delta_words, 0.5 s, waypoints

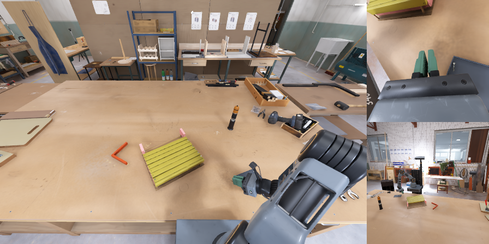R 274 679 331, -72 49 49, 64 18 75, 6. Base. Camera 1507, 0 65 76, 100 0 0

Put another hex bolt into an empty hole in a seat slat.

R left 100 up 20 tipnear 15 ccw 30 tipright 5 close 6 B500500500
